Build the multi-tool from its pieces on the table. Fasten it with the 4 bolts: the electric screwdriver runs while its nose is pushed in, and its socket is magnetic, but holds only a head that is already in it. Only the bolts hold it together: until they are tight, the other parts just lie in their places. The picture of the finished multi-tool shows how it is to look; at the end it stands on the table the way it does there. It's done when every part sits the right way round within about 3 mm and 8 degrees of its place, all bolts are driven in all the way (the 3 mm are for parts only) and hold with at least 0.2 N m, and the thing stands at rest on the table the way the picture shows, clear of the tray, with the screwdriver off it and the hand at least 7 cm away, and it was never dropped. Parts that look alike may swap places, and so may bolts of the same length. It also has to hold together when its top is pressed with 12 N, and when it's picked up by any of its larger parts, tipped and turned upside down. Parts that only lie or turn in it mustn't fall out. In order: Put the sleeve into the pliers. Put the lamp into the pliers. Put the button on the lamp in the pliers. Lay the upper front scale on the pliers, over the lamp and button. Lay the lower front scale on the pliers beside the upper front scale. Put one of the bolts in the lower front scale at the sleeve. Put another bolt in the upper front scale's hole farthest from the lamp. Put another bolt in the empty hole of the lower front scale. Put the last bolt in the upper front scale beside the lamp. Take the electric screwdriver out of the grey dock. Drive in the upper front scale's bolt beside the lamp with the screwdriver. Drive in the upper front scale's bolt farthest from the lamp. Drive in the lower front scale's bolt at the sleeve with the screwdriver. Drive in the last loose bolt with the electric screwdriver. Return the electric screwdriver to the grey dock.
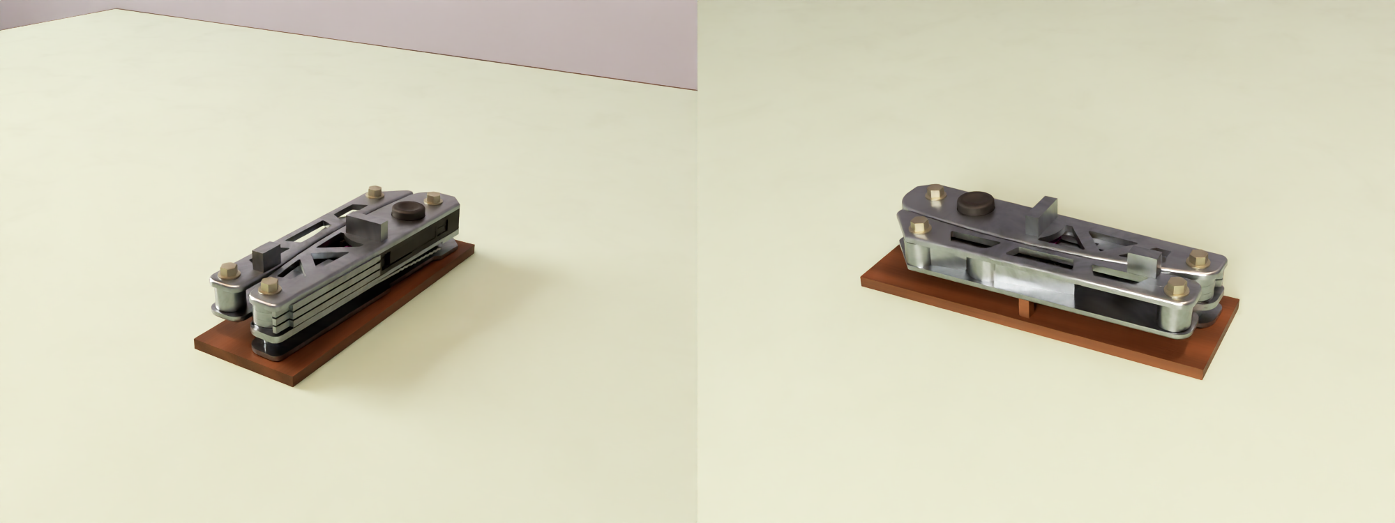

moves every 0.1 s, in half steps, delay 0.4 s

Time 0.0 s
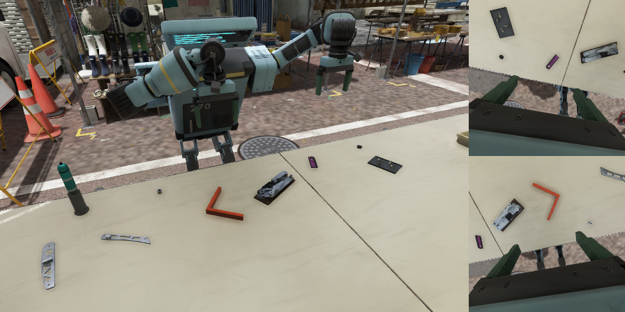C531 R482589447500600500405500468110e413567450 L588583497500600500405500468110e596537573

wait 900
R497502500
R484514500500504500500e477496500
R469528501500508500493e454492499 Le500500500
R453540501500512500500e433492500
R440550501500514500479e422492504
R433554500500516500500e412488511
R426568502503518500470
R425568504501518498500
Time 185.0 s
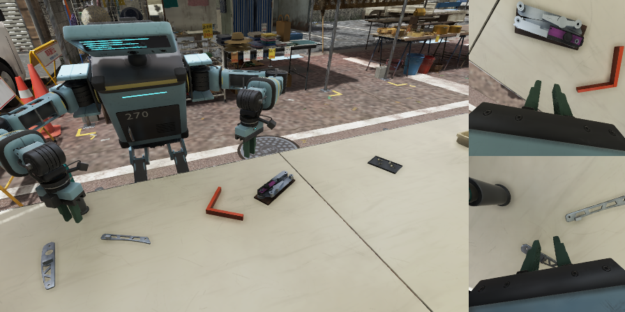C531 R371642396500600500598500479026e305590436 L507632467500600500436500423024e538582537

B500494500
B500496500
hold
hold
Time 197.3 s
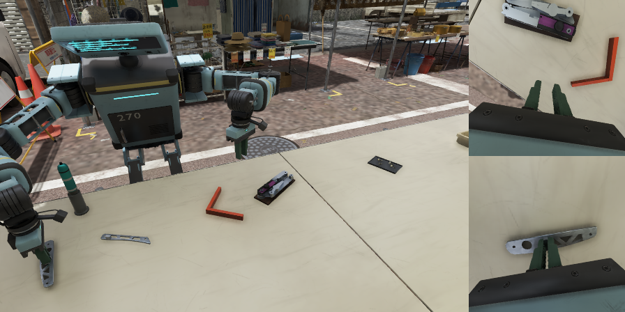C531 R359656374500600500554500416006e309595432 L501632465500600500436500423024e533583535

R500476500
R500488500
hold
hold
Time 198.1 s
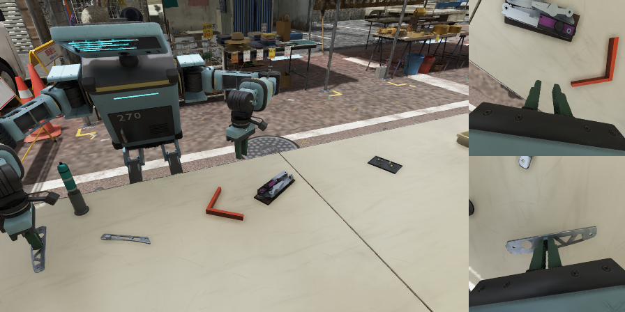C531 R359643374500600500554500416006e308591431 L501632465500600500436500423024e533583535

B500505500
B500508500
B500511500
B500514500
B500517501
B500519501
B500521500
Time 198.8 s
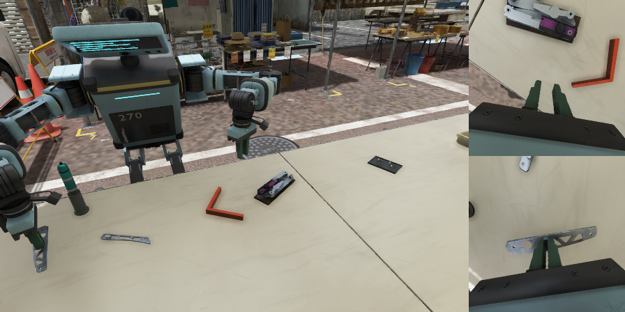C531 R362643375500600500554500416006e311591432 L504632466500600500436500423024e536583536

B500524500
B501526501
B501528501
B500530501
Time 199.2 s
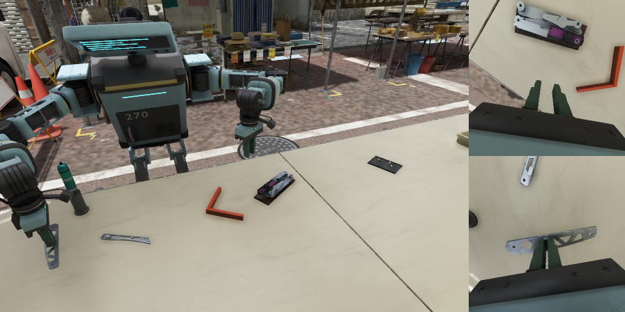C531 R369643377500600500554500416006e319591435 L511632468500600500436500423024e544583539

B500532500
B500534500
B500535501
B500536501
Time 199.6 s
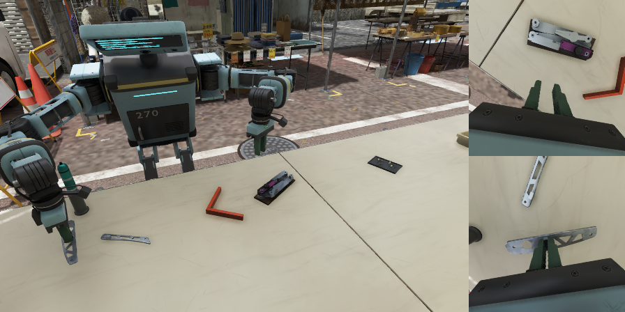C531 R381643380500600500554500416006e331591438 L523632472500600500436500423024e556583543

B501537501
B501538501
B500539501
B500539501
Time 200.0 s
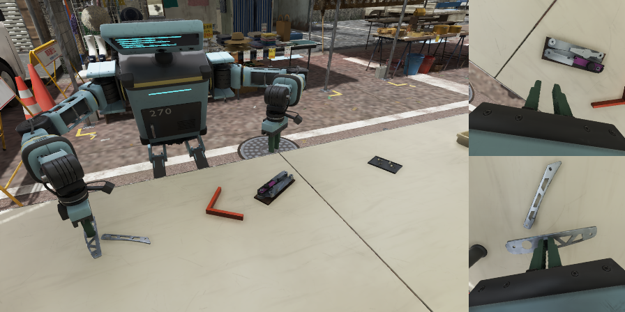C531 R396643385500600500554500416006e346591443 L537632477500600500436500423024e570583548

B500539501
B500539500
B500539500
B501538501
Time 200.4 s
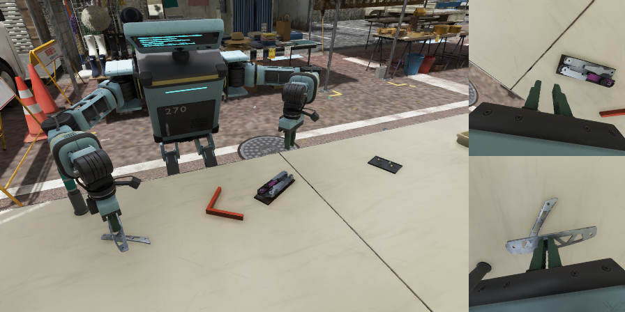C531 R412643390500600500555500416006e362591448 L553632482500600500436500423024e587583553

B501537501
B500537501
B500536501
B500534501
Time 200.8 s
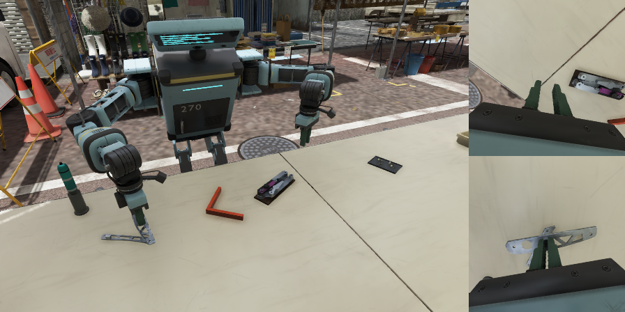C531 R429643396500600500555500416006e379591453 L570632488500600500436500423024e603583559

B500533500
B500531500
B500529501
B500527501
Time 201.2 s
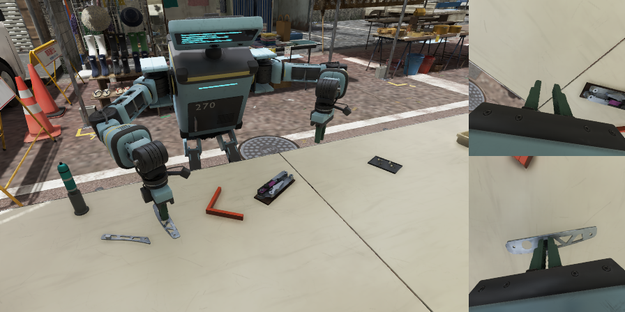C531 R445643400500600500555500416006e394591457 L586632493500600500437500423024e618583564

B501525501
B501522500
B500520500
B500518500
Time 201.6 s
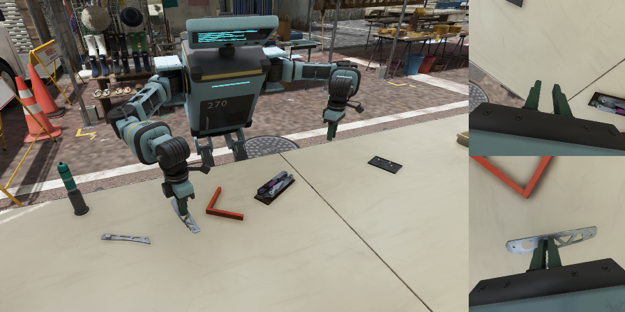C531 R458643405500600500555500417006e407591461 L598632498500600500437500423024e630583569

B500515501
B500512501
B500509500
B500506500
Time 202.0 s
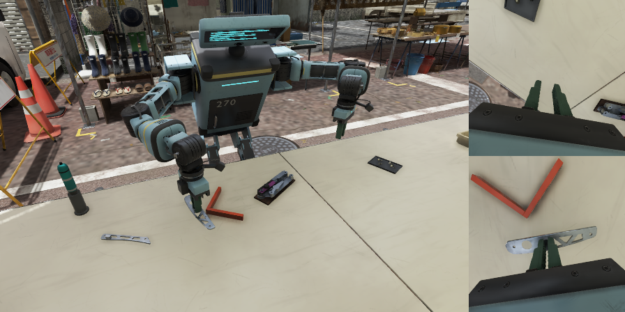C531 R467643407500600500555500417006e415591464 L608632501500600500437500422024e639583571

B500503500
hold
hold
hold
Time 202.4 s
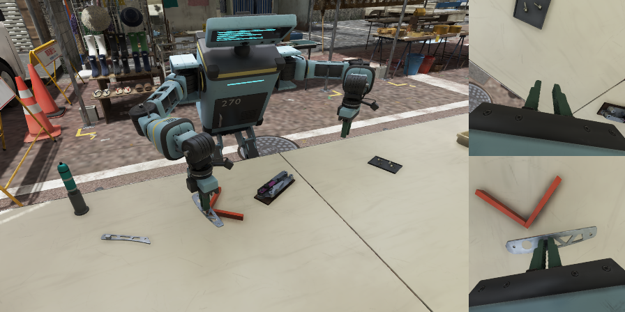C531 R472643409500600500555500417006e420591465 L612632502500600500437500422024e643583573

hold
hold
hold
hold
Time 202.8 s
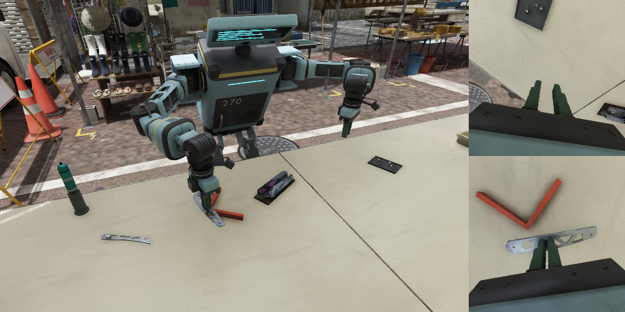C531 R472643409500600500555500417006e420591465 L613632502500600500437500422024e643583573

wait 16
R502496501500498500500
R508486509500492500500
R519476518500482500500
R533474529500468500500
R548476539500456500500
R557482548500446500500
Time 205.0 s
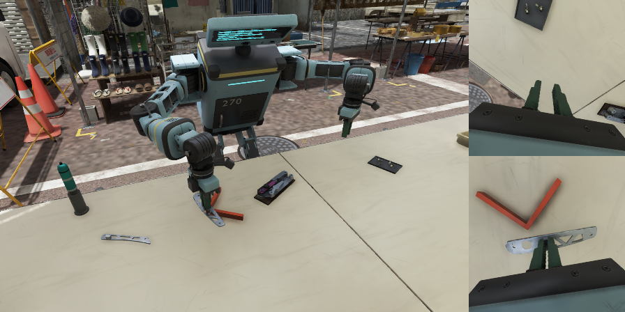C531 R472643410500600500556500417006e420590465 L613632503500600500437500422024e643583573

R560488553502440501500
R563492556502438501500
R566492555500438500500e528494494
R565494557500438500500
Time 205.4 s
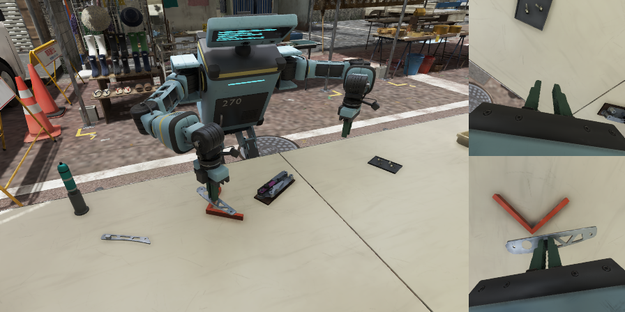C531 R481638417500600499577500436006e421589465 L613632503500600500437500422024e643583573

R563496558500438500500
R563500558501438498500
R565504557501438498500
R566508555500438500500
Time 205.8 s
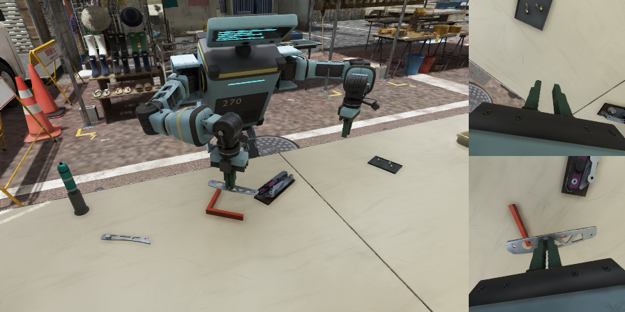C531 R494636429499600499598500478006e428588464 L613631503500600500437500422024e643582573

R564510554500438500500e549498496
R561510552500442500500
R555512549500446500500
R543518542500456500500
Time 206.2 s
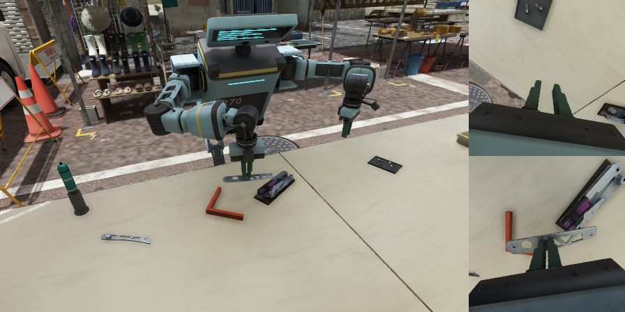C531 R508636441500600500597500526006e437590463 L613632503500600500437500422024e643582573

R531522532500466500500
R521520519500478500500
R512516510500488500500
R505510504
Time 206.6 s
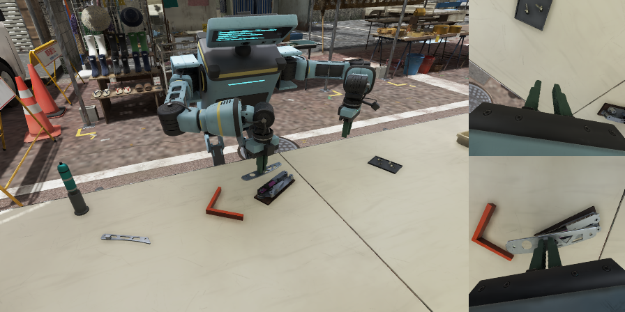C531 R521639452499600500577501564006e446591463 L613632503500600500437500422024e643583573

hold
hold
hold
hold
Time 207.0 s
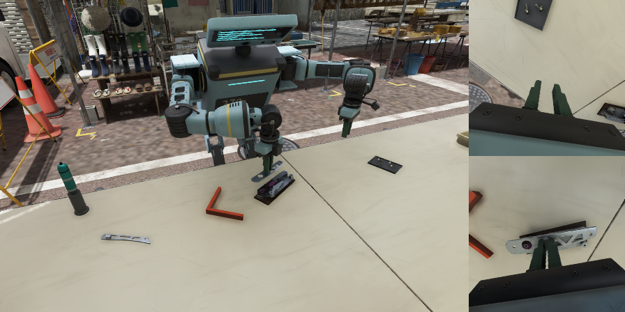C531 R525643456499600500567501575006e449592463 L613632503500600500437500422024e643583573

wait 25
R503500500
R508502496498500499500
R509504495
R509506495
R509506495
R509504495500498497500
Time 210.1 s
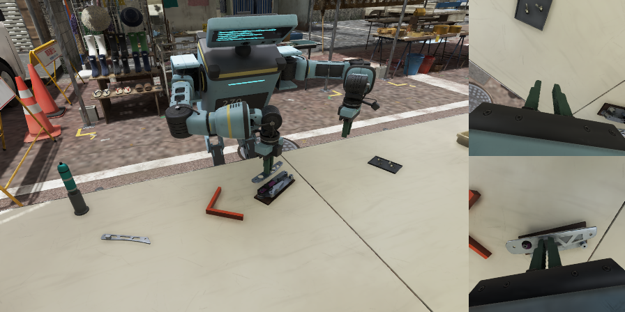C531 R526644456500600499567501574006e450593463 L613632503500600500437500422024e643583573

R508504493
R506506492
R507508495
R508506496498500499500
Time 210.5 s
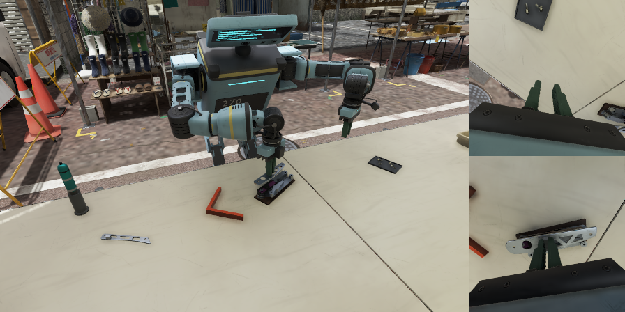C531 R528645455500600499567501575006e452593463 L613632503500600500437500422024e643583573

R508508496
R504510498
R501510498
R500508500
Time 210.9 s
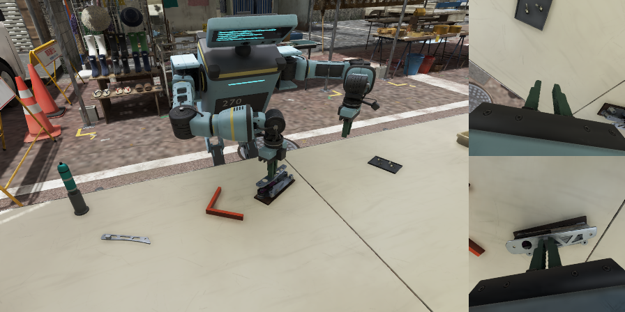C531 R529647453501600499566500575006e453594464 L613632503500600500437500422024e643583573

R500510500
R500508500
R500506500
R500504500
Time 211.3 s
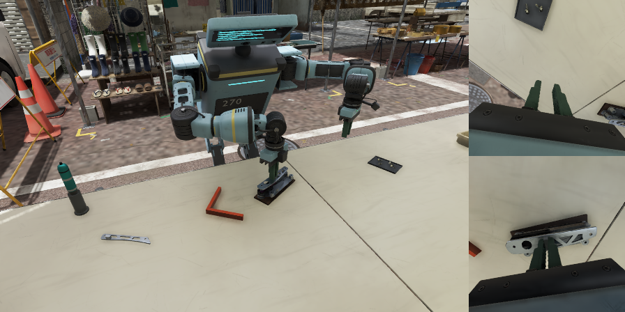C531 R530649453502600498566500575006e453595464 L613632503500600500437500422024e643583573

R500504500
R501504498
hold
R500502500
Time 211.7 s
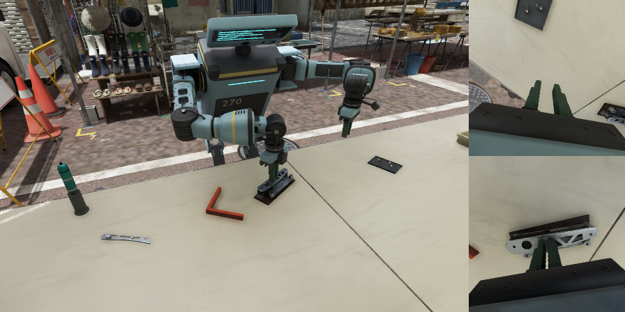C531 R530651453502600498566500575006e453596464 L613632503500600500437500422024e643583573

hold
hold
R500502500
hold
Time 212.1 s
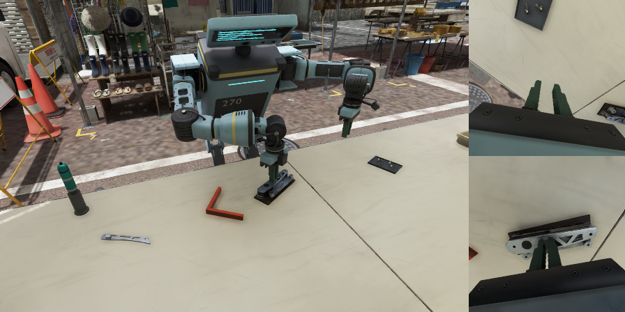C531 R530651453502600498566500575006e454596464 L613632503500600500437500422024e643583573

R500502500
R500502500
hold
hold
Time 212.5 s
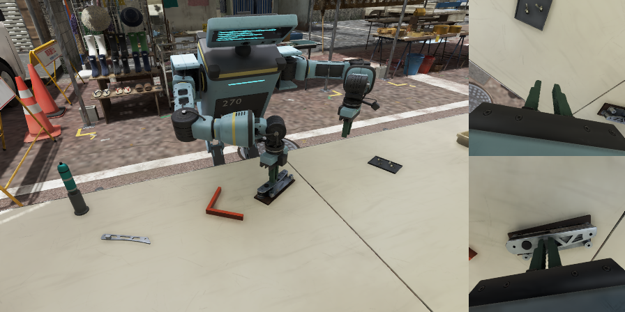C531 R530652453502600498566500575006e453597464 L613632503500600500437500422024e643583573

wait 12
R500502500500500500514
R500502500500500500509
hold
hold
hold
hold
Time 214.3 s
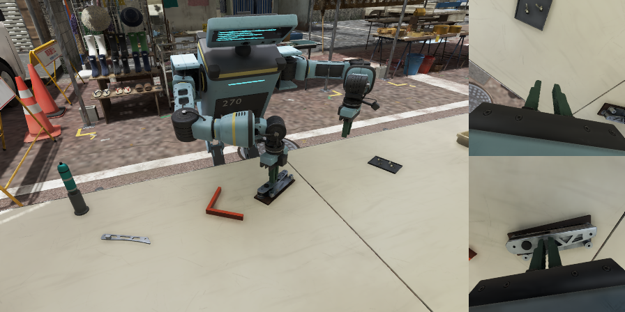C531 R530652453502600499566500575019e454597464 L613632503500600500437500422024e643583573

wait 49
R498494499
R495478496500504500500
R480468489500512500500
R455472479500526500500e457480493
R430480469500538500500
R412486460500548500500
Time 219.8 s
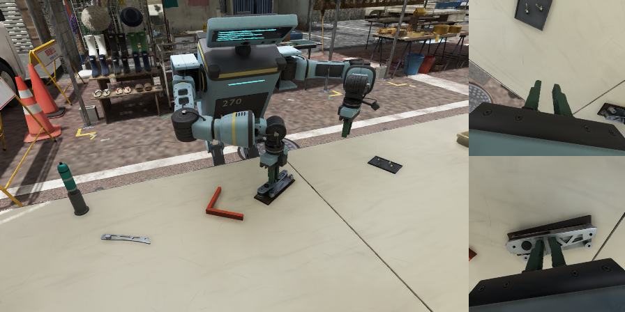C531 R530651452502600499566500575015e453596464 L613632503500600500437500422024e643583573

R403492458502552501504
R400492458502552501500
R400494461500554500500
R400496461500554500500e420492513
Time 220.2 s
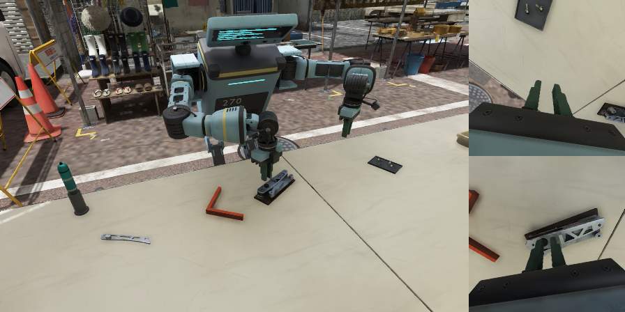C531 R518646447501600498581500558015e440593463 L613632503500600500437500422024e643582573

R400496461502554501500
R403496458502554501500
R403496455500552500500
R400498456500552500500
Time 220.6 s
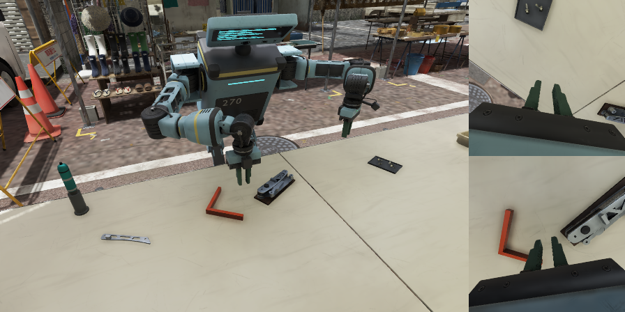C531 R497644438501600498598500520019e422593465 L613632503500600500437500422024e643582573

R399498457502554501505
R401502457502554501500e454490522
R404504457500554500500
R406504458500554500500
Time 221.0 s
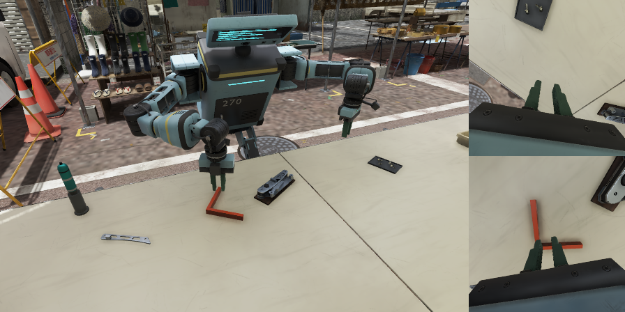C531 R475643429500600498598500480019e407592470 L613632503500600499437500422024e643583573

R406506458500552500500
R405506455500552500500
R403506455500554500503
R400506456499554502500e488492506
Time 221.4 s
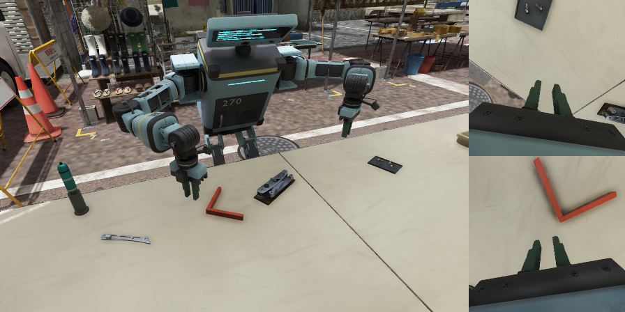C531 R453644420499600499581500442024e398591475 L613632503500600500437500422024e643582573

R400508456499552502497
R401508454500552500500
R404512457500552500500
R412516460500548500500
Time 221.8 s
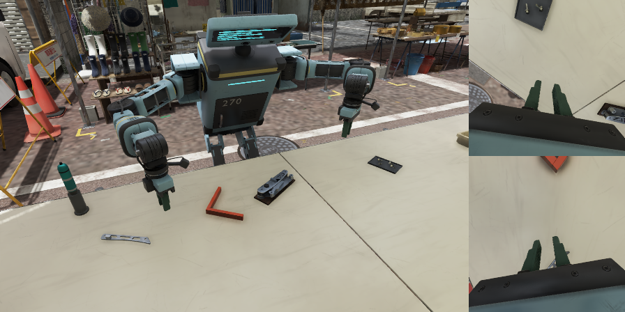C531 R432645410500600500551500414027e395590477 L613632503500600500437500422024e643583573

R422516466499542502500
R439514474499534502500
R455514479499526502500
R473516486499516502500
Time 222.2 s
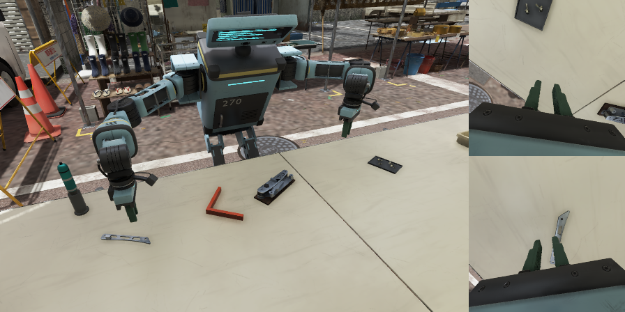C531 R411647401500600501514501401022e398590475 L613632503500600500437500422024e643583573

R486512492500508500500
R495506496
hold
R500500500
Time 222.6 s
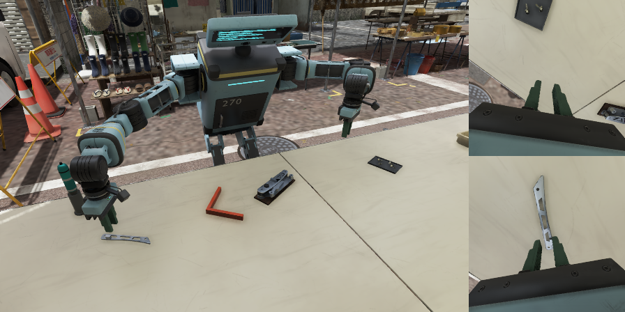C531 R398651395500600500489500401022e405591471 L613632503500600500437500422024e643583573

hold
hold
hold
hold
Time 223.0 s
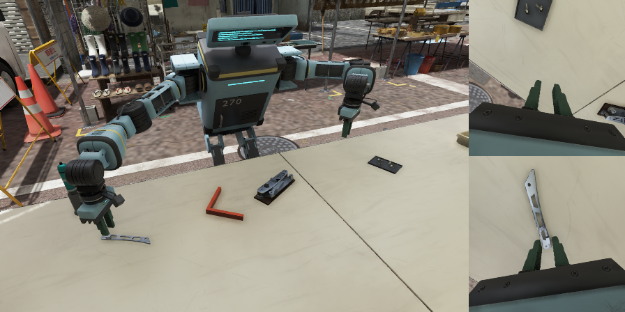C531 R397652395500600501487501401022e407591470 L613632503500600500437500422024e643583573

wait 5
R500500500500500500503
R496506499
R493512499500500500495
R492518501
R492522501
R494524501
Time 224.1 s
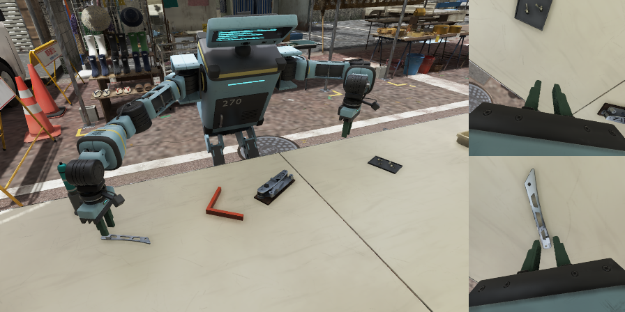C531 R397652395500600501488500401025e407591470 L613632503500600500437500422024e643583573

R497522500499498502500
R497520500
R497516500
R500510500
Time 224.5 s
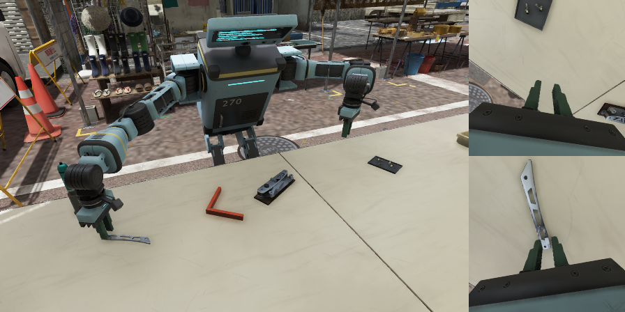C531 R395657395500600501488501401020e410593469 L613632503500600500437500422024e643583573

R500506500
hold
hold
R500500500500500500480
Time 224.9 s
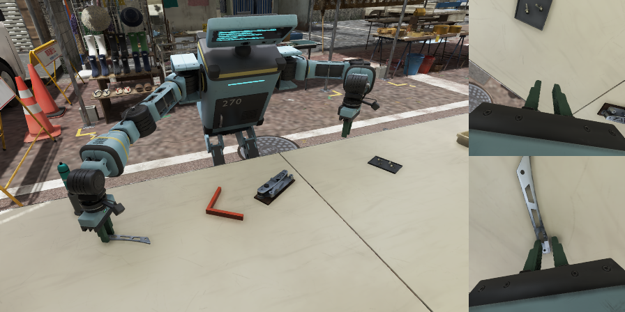C531 R395660395499600500488500401020e411594469 L613632503500600500437500422024e643583573

hold
hold
hold
hold
hold
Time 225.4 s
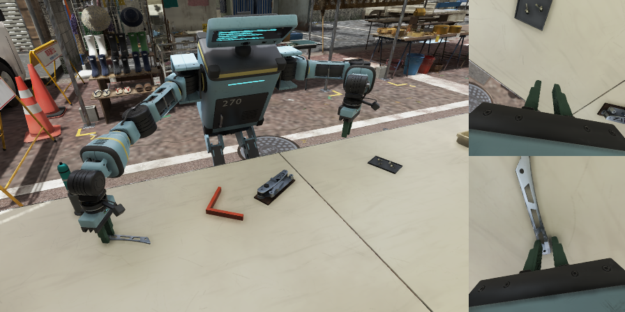C531 R395661395499600500488500401012e411595469 L613632503500600500437500422024e643583573

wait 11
R500498500
R500482500
R502466501500502500500
R515462507501508498500
R532468515501514498500e447486524
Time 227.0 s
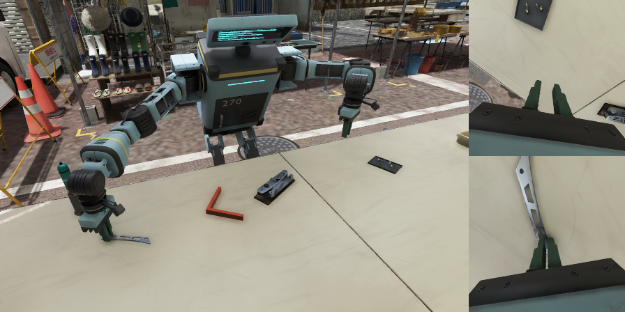C531 R395661395499600500488500401006e411595469 L613632503500600500437500422024e643583573

R542472521500518500500
R562476532501526498500
R584478539501534498500
R593484544501540498500
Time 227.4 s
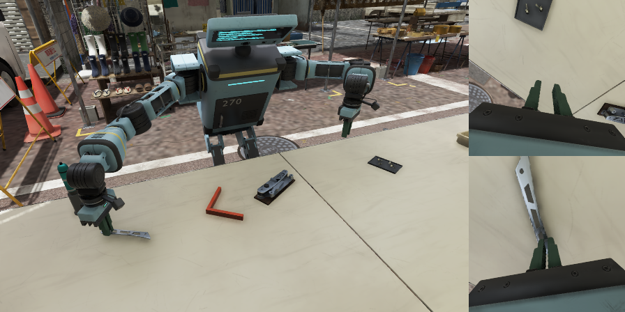C531 R398653396499600500483500402006e402592472 L613632502500600500437500422024e643583573

R596484543501542498500
R599488543501542498500
R600492544501542498500
R599496546501542498500e509500495
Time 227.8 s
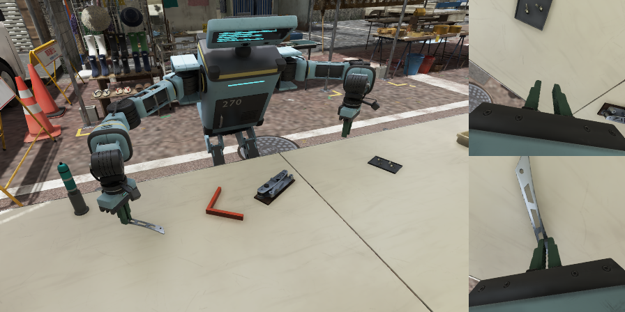C531 R415649404499600500459500409006e394591478 L613632503500600500437500422024e643583573

R596494546500542500500
R597494545500542500500
R597496545501544498500
R599494543501544498500
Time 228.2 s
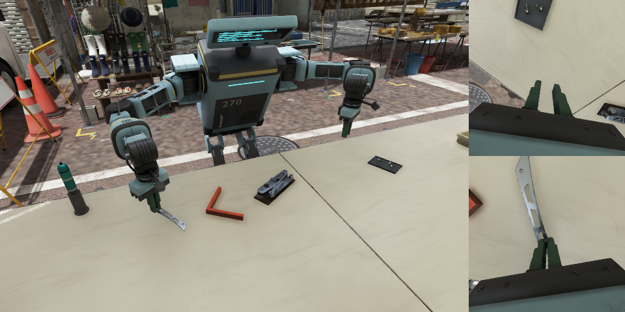C531 R436647414499600500433500426006e394592478 L613632503500600500437500422024e643583573

R597494542501542498500
R597494542500542500500e547504476
R599494543500542500500
R600494544501542498500
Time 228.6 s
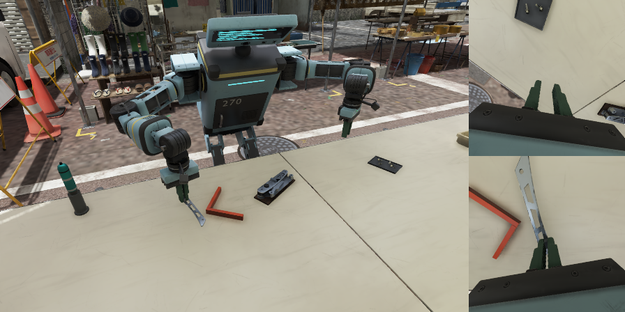C531 R457646423499600500412499452006e400594474 L613632503500600500437500422024e643583573

R597498545501542498500
R599498546498544499500e566508478
R602496548498544499500
R601496547500542500500
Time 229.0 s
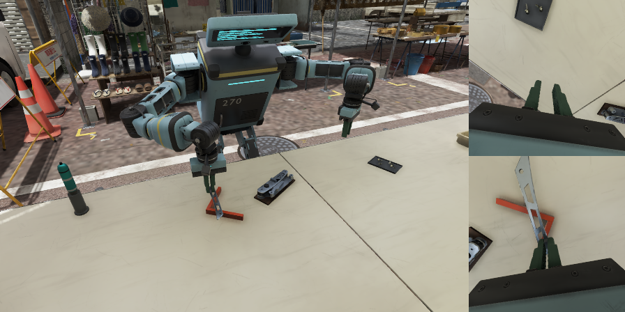C531 R479644433499600501402499482006e411596469 L613632503500600500437500422024e643582573

R597496545501542498500
R597498545501542498500
R599500546500542500500e588504496
R597502545498542499500
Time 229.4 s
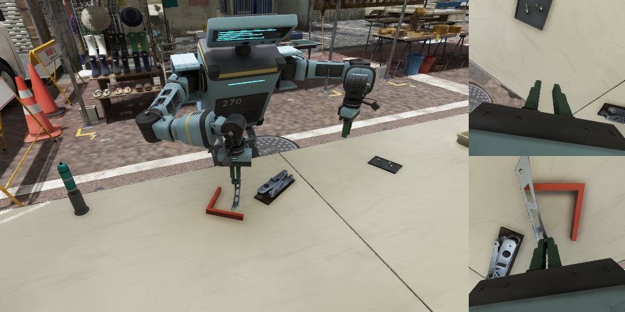C531 R501644443499600500401499514006e428598465 L613632503500600500437500422024e643583573

R591500543498540499500
R579500535498534499500
R566502530500528500500
R549504522500520500500
